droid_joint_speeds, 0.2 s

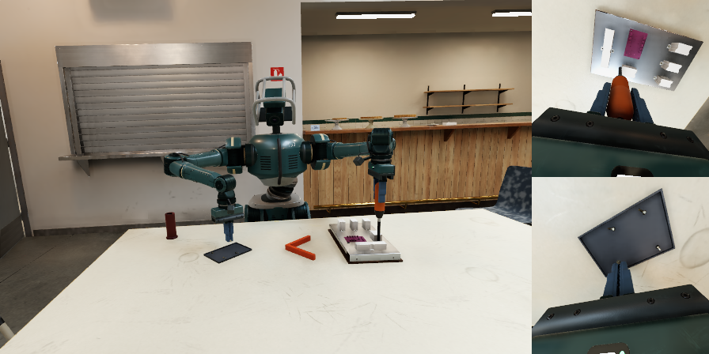R joints 90 50 -99 101 -92 80 26, 464 -231 43, 0 1 -100, 44 -90 -1, 2. L joints 97 43 -84 71 -88 102 -64, 555 299 194, 0 0 -100, -100 5 0, 34. Torso joints 292. Base. Camera 1564 -148 467, -98 6 -18, 6 100 -4

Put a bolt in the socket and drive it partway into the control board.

[-0.06, 0.01, 0.34, 0.05, 0.44, -0.25, -0.59, 1.00, 0.04, -0.02, 0.01, -0.03, 0.01, 0.05, -0.01, 1.00, 0.000, 0.000, 0.000, 0.00]
